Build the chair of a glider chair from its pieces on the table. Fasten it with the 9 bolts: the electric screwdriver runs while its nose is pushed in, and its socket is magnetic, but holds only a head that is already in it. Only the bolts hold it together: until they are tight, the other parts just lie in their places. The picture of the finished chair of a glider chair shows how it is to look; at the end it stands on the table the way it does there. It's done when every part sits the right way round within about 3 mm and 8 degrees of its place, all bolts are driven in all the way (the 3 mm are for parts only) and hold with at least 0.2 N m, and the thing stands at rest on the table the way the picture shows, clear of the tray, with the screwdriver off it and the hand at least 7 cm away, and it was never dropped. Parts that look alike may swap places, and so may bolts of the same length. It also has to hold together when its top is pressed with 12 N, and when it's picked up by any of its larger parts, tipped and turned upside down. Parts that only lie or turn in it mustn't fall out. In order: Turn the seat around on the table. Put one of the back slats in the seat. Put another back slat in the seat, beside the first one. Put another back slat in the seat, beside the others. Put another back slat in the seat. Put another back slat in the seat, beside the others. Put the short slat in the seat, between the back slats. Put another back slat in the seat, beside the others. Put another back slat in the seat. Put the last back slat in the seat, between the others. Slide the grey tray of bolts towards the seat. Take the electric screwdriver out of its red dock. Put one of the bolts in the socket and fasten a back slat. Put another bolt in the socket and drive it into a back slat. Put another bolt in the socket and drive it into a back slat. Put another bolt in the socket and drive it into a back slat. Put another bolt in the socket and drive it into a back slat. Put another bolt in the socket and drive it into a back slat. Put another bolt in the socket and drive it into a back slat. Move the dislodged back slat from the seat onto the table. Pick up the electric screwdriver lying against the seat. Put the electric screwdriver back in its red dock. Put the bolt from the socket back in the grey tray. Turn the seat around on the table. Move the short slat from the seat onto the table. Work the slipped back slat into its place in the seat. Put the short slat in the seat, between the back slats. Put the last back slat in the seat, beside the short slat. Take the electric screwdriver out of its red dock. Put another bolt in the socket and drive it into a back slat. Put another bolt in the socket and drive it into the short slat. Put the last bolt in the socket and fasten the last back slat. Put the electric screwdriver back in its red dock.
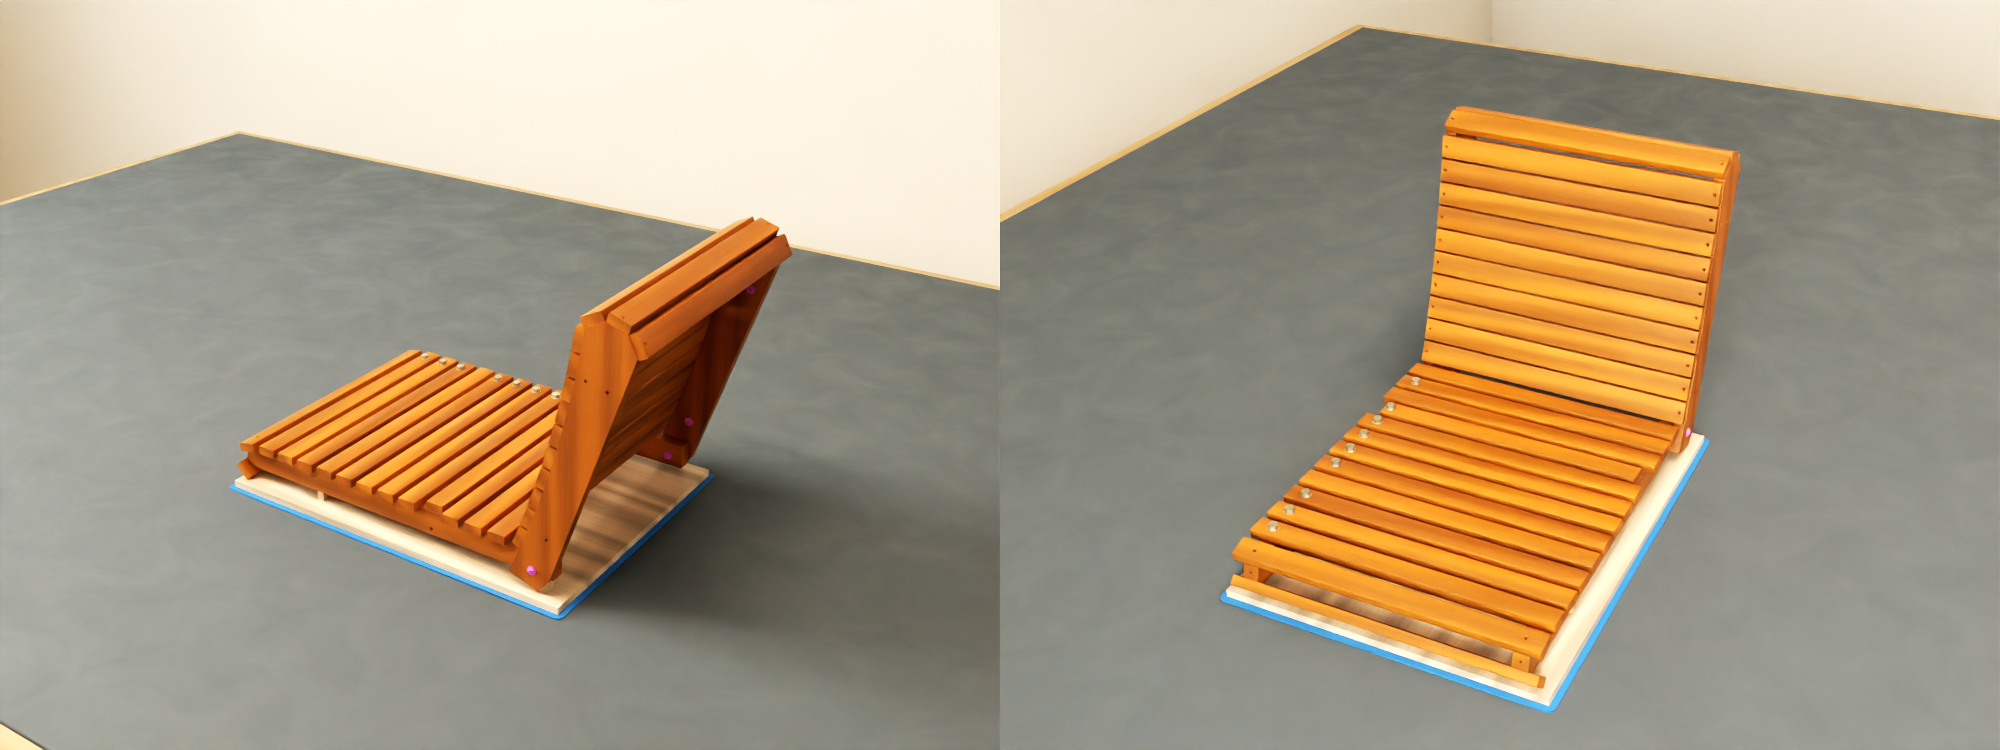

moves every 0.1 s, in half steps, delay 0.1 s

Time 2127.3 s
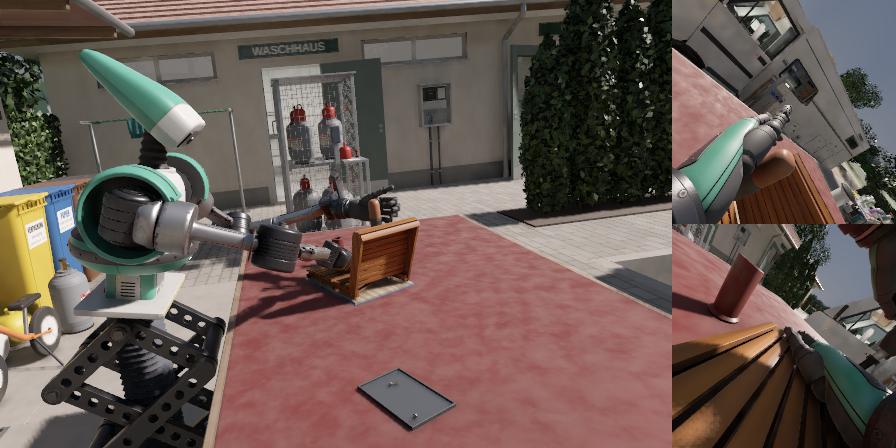C513 R514627590525591532561460568029t556605573i527643597m504653602r482645597l460623585e466565481 L530567572529500404404500471000t564404580i523420605m505416611r487421606l468431591e412585626

hold
hold
hold
hold
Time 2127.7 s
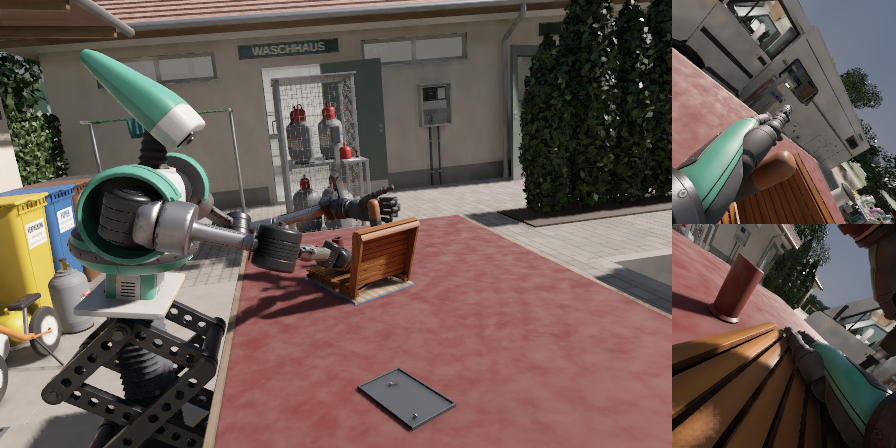C513 R514627590525591532561460568029t556604573i527643597m504653602r482645597l460623585e466565481 L530567572529500404404500471000t564404580i523420605m505416611r487421606l468431591e412585626

hold
hold
hold
hold
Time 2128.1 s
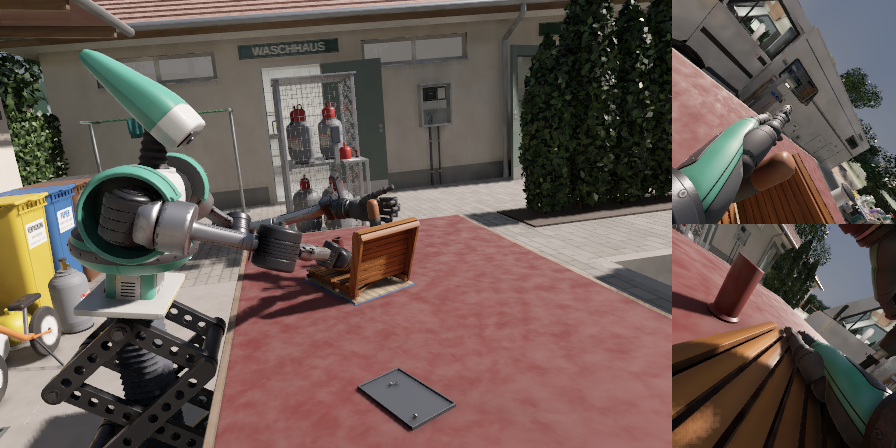C513 R515627590525592532561460568029t556605573i527643597m504653602r482645597l460623585e466565481 L530567572529500404404500471000t564404580i523420605m505416611r487421606l468431591e412585626

hold
hold
hold
hold
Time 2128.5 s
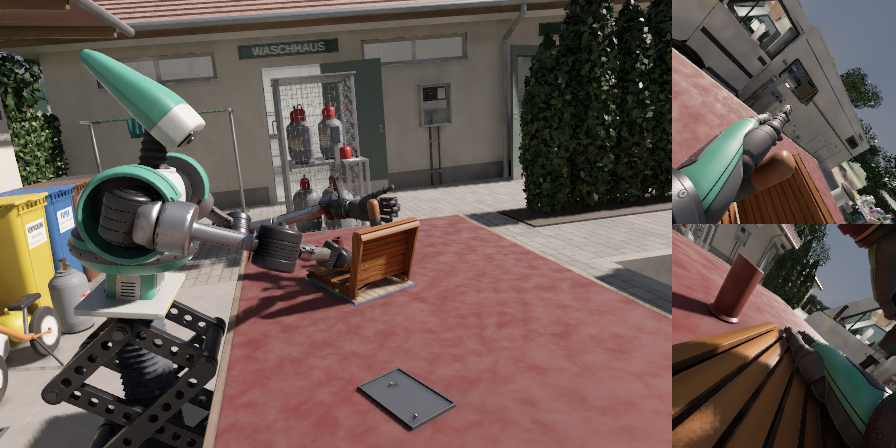C513 R514627590525591532561460568029t556604573i527643597m504653602r482645597l460623585e466565481 L530567572529500404404500471000t564404580i523420605m505416611r487421606l468431591e412585626

hold
hold
hold
hold
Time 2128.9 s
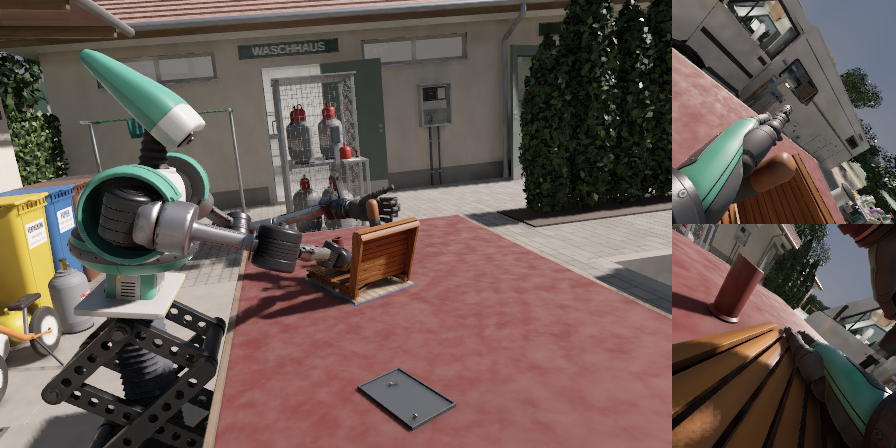C513 R514627590525591532561459568029t556604573i527643597m504653602r482645597l460623585e466565481 L530567572529500404404500471000t564404580i523420605m505416611r487421606l468431591e412585626

hold
hold
hold
hold
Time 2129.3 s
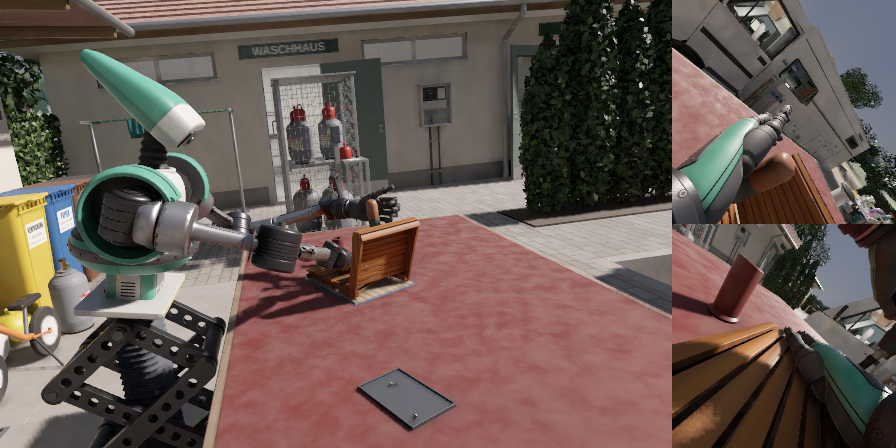C513 R515627590525591532561460568029t556605573i527643597m504653602r482645597l460623585e466565481 L530567572529500404404500471000t564404580i523420605m505416611r487421606l468431591e412585626

hold
hold
hold
hold
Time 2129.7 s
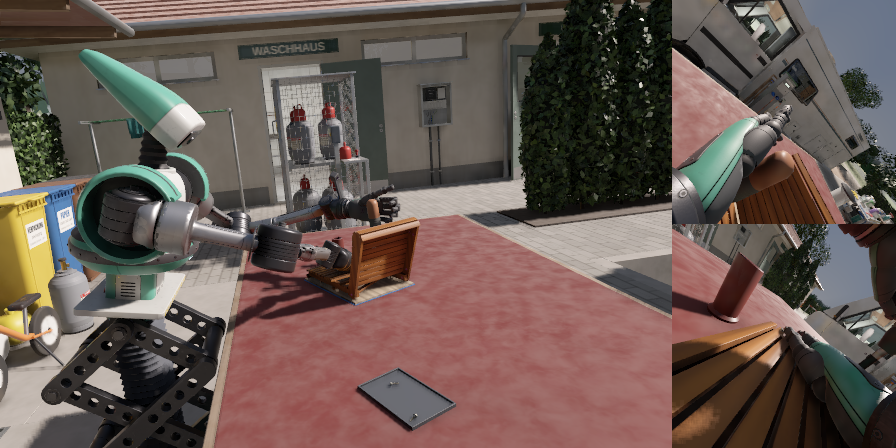C513 R515627590525591532561460568029t556604573i527643597m504653602r482645597l460623585e466565481 L530567572529500404404500471000t564404580i523420605m505416611r487421606l468431591e412585626

hold
hold
hold
hold
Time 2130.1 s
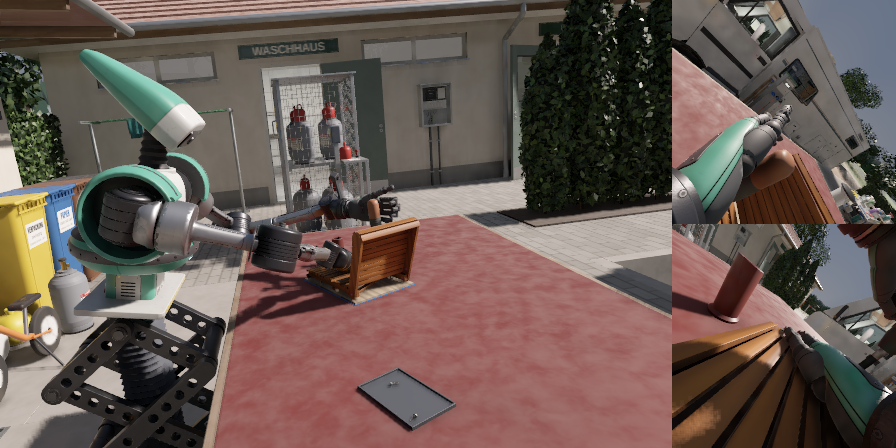C513 R515627590525591532561460568029t556604573i527643597m504653602r482645597l460623585e466565481 L530567572529500404404500471000t564404580i523420605m505416611r487421606l468431591e412585626

hold
hold
hold
hold
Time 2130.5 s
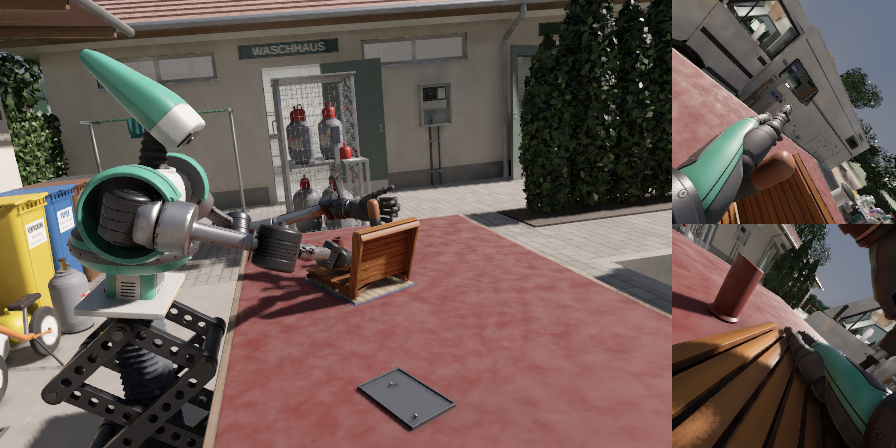C513 R514627590525591532561460568029t556604573i527643597m504653602r482645597l460623585e466565481 L530567572529500404404500471000t564404580i523420605m505416611r487421606l468431591e412585626

hold
hold
hold
hold
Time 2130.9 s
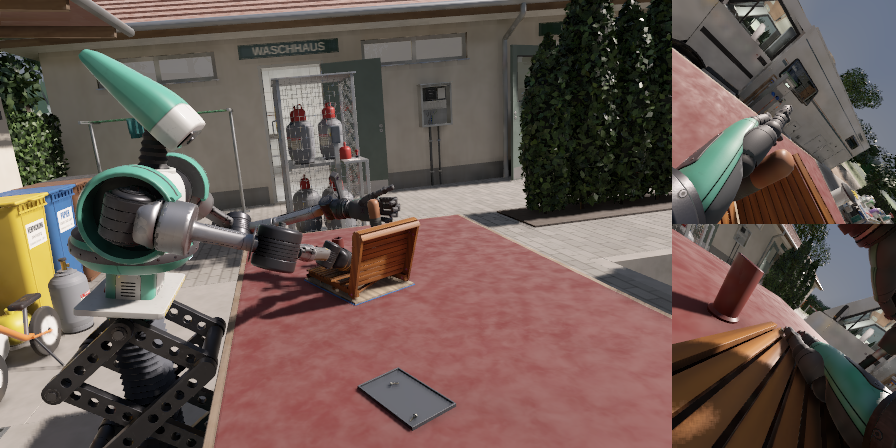C513 R515627590525591532561460568029t556604573i527643597m504653602r482645597l460623585e466565481 L530567572529500404404500471000t564404580i523420605m505416611r487421606l468431591e412585626

hold
hold
hold
hold
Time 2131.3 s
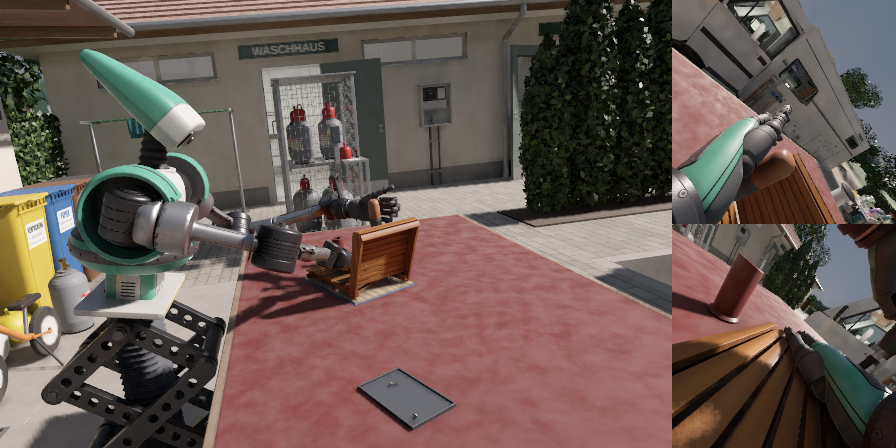C513 R514627590525591532561459568029t556604573i527643597m504653602r482645597l460623585e466565481 L530567572529500404404500471000t564404580i523420605m505416611r487421606l468431591e412585626

hold
hold
hold
hold
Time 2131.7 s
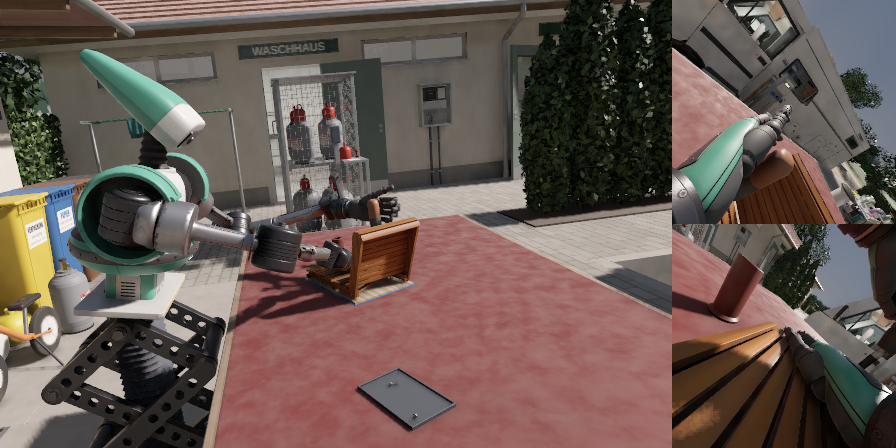C513 R515627590525591532561460568029t556604573i527643597m504653602r482645597l460623585e466565481 L530567572529500404404500471000t564404580i523420605m505416611r487421606l468431591e412585626

hold
hold
hold
hold
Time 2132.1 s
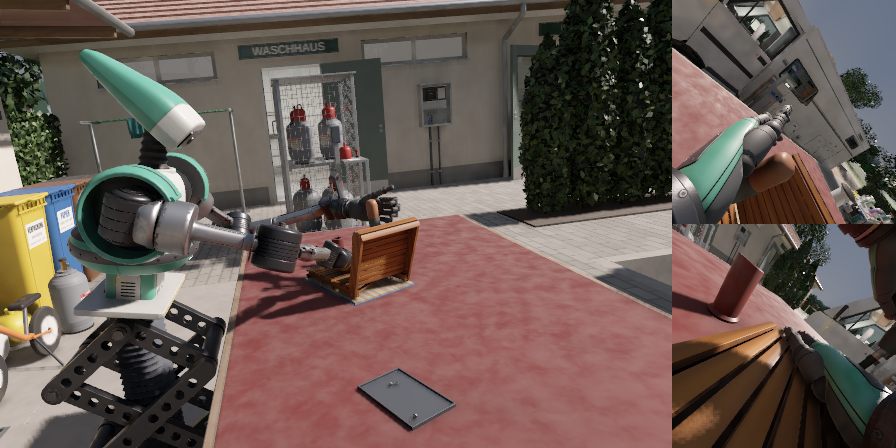C513 R515627590525591532561460568029t556604573i527643597m504653602r482645597l460623585e466565481 L530567572529500404404500471000t564404580i523420605m505416611r487421606l468431591e412585626

hold
hold
hold
hold
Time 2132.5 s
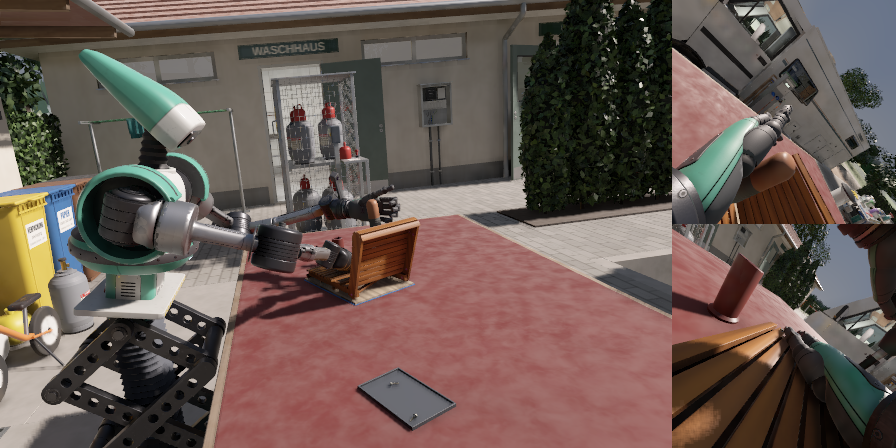C513 R514627590525591532561459568029t556604573i527643597m504653602r482645597l460623585e466565481 L530567572529500404404500471000t564404580i523420605m505416611r487421606l468431591e412585626

hold
R501498503
R501494503
R501488503
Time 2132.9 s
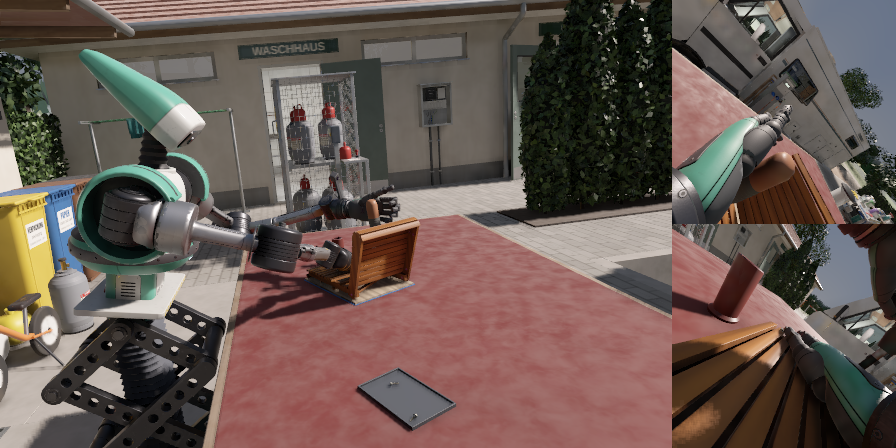C513 R515627590525591532561460568029t556604573i527643597m504653602r482645597l460623585e466565481 L531567572529500404404500471000t564404580i523420605m505416611r487421606l468431591e412585626

R499486502498502503500
R494488498498504511500
R489490498496506517500
R487492498497508519500
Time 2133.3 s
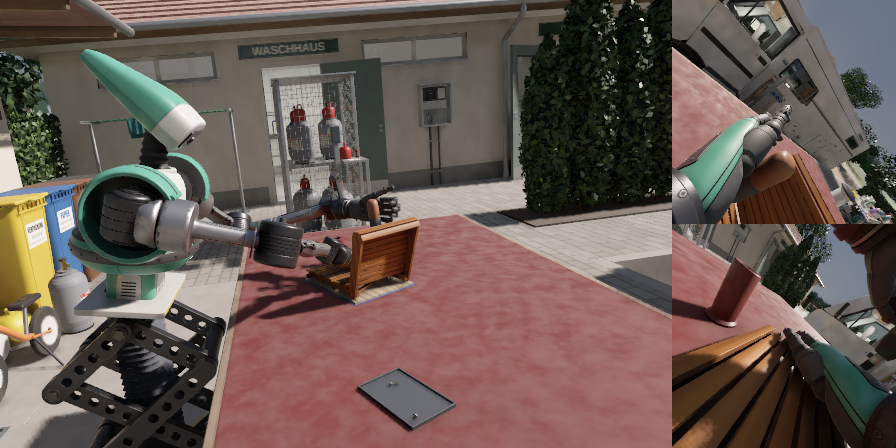C513 R514625590522593530563462568030t555604575i527643597m504653602r482645597l460623585e467562481 L531567572529500404404500471000t564404580i523420605m505416611r487421606l468431591e412585626

R486492500496510521500
R486494500496508521500
R487492498497508519500
hold
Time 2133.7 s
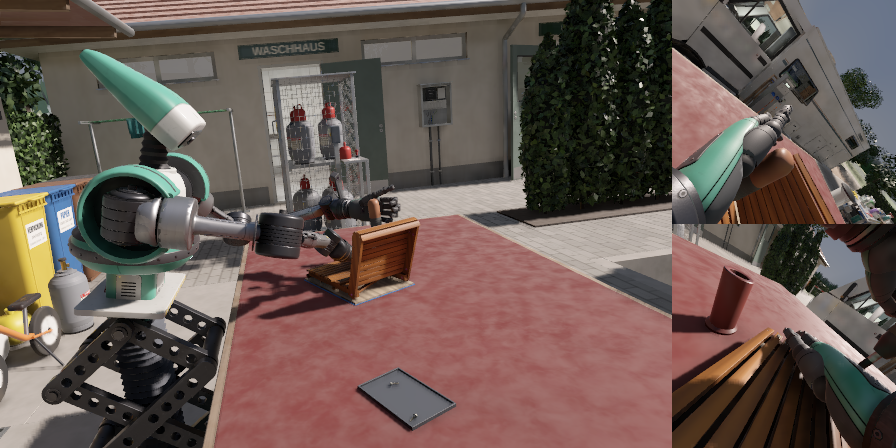C513 R511623590511596527572474564030t555604575i527643597m504653602r482645597l460623585e468558482 L531567572529500404404500471000t564404580i523420605m505416611r487421606l468431591e412585626

hold
hold
hold
hold
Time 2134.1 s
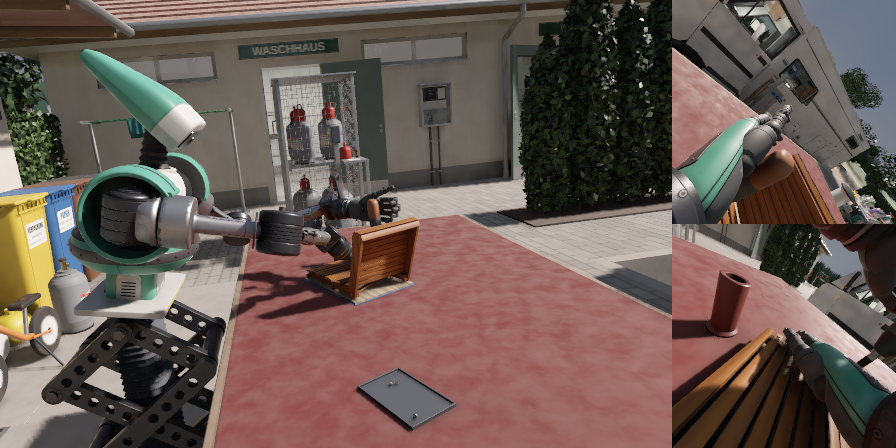C513 R510623590507596526574477563030t555604575i527643597m504653602r482645597l460623585e468557482 L531567572529500404404500471000t564404580i523420605m505416611r487421606l468431591e412585626

hold
hold
hold
hold
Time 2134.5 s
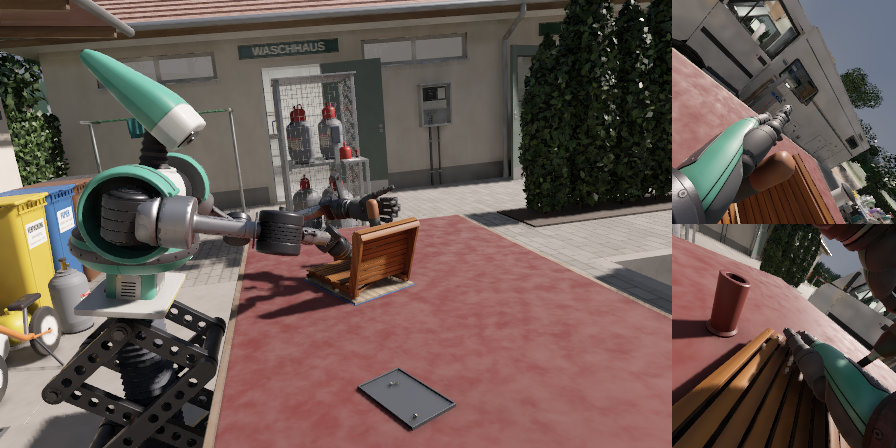C513 R510623590507596526574477563030t555604575i527643597m504653602r482645597l460623585e468557482 L531567572529500404404500471000t564404580i523420605m505416611r487421606l468431591e412585626

hold
hold
hold
hold
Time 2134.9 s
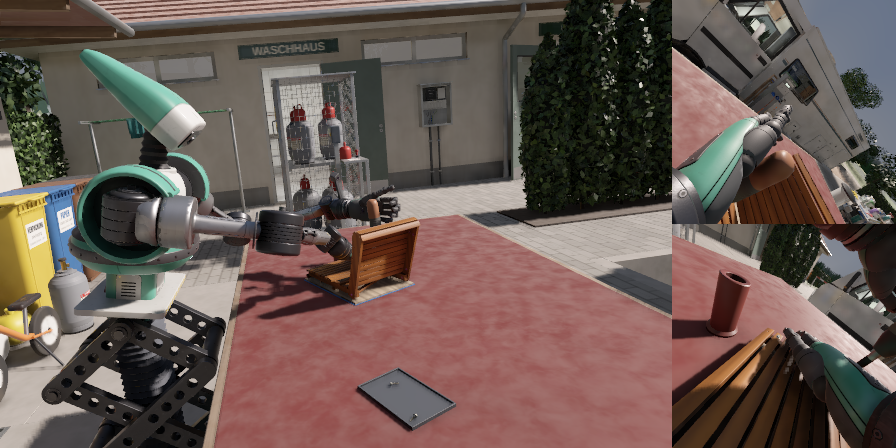C513 R510623590507596526574477563030t555604575i527643597m504653602r482645597l460623585e468557482 L531567572529500404404500471000t564404580i523420605m505416611r487421606l468431591e412585626

hold
R500504500
R500506500
R498508499
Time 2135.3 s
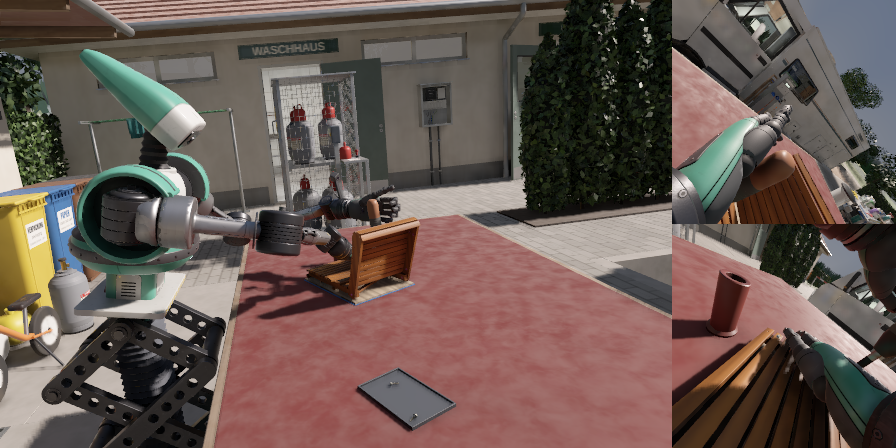C513 R510623590507596526574477563030t555604575i527643597m504653602r482645597l460623585e468557483 L531567572529500404404500471000t564404580i523420605m505416611r487421606l468431591e412585626

R498508499l501498502e501498503
hold
R500504500l500499501
Rl499501499
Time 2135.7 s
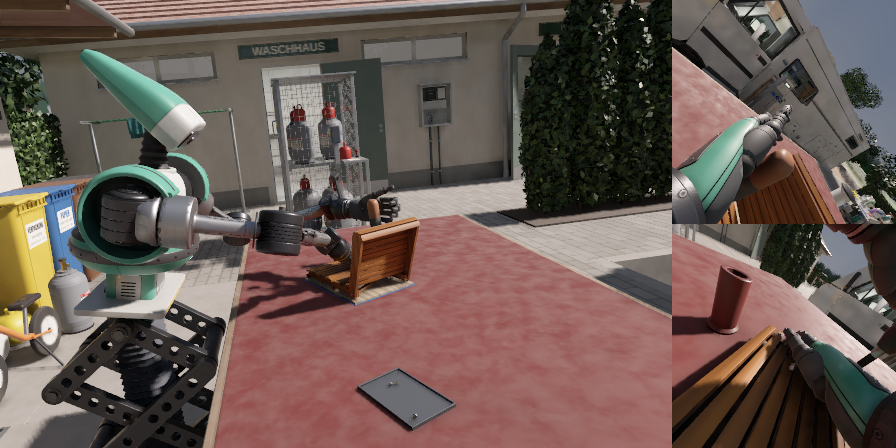C513 R510624590507596526574477563030t555604575i527643597m504653602r482645597l461622586e468557483 L531567572529500404404500471000t564404580i523420605m505416611r487421606l468431591e412585626

Rl499501498
hold
hold
hold
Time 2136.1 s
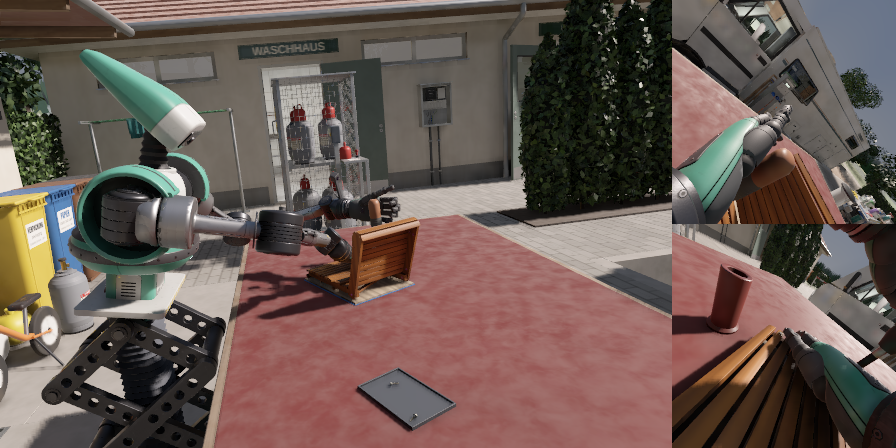C513 R510625590507596526574477563030t555604575i527643597m504653602r482645597l460623585e468557483 L531567572529500404404500471000t564404580i523420605m505416611r487421606l468431591e412585626

hold
Rl500500501
hold
hold
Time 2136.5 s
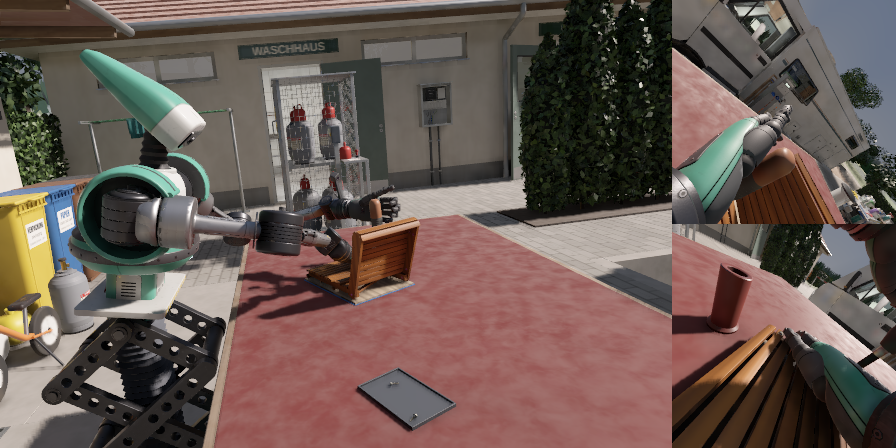C513 R510625590507596526574477563030t555604575i527643597m504653602r482645597l460623584e468557483 L531567572529500404404500471000t564404580i523420605m505416611r487421606l468431591e412585626

hold
Rl501498502
R497506501
hold
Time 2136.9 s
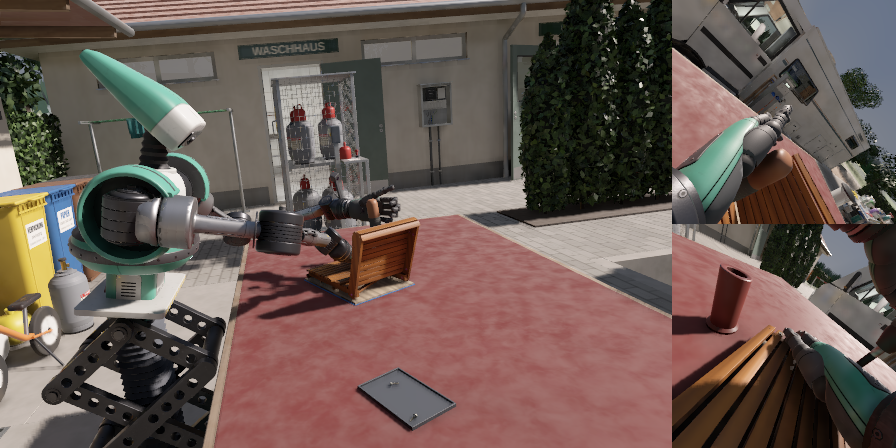C513 R510624590507596526574477563030t555604575i527643597m504653602r482645597l460624584e468557483 L531567572529500404404500471000t564404580i523420605m505416611r487421606l468431591e412585626

Rl500499500
R500502500
Rl499500500
hold
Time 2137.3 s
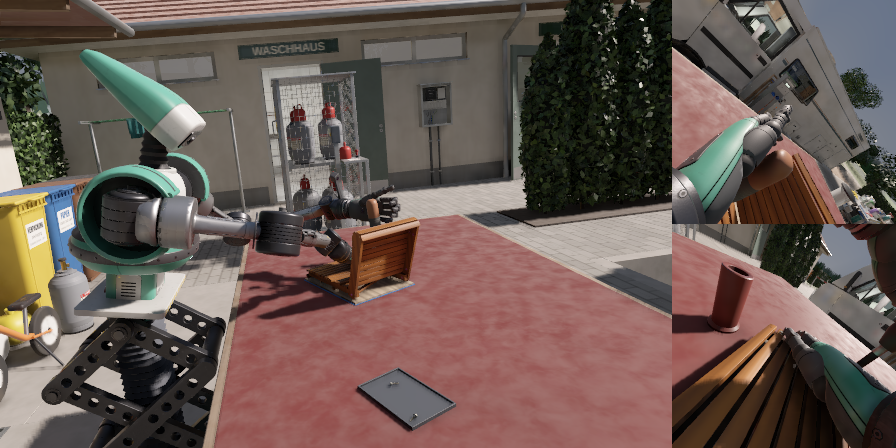C513 R510625590507596526574477563029t555604574i527643597m504653602r482645597l461622586e468558483 L531567572529500404404500471000t564404580i523420605m505416611r487421606l468431591e412585626

hold
hold
hold
hold
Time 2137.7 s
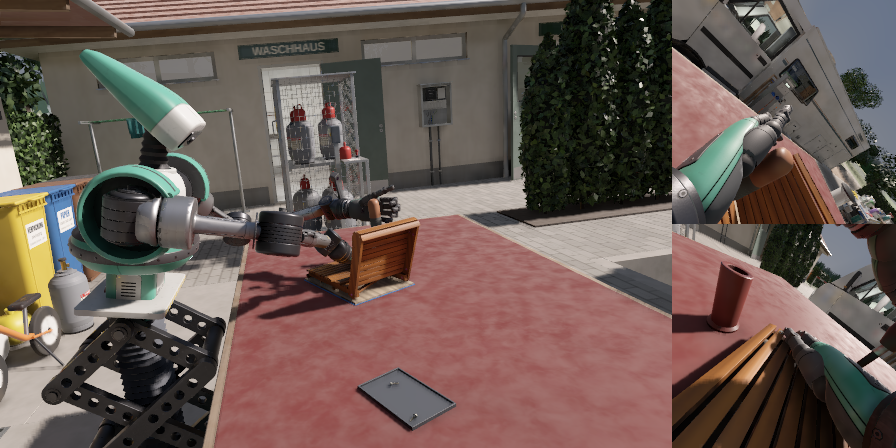C513 R510625590507596526574477563029t555604575i527643597m504653602r482645597l460623585e468558483 L531567572529500404404500471000t564404580i523420605m505416611r487421606l468431591e412585626

hold
hold
hold
hold
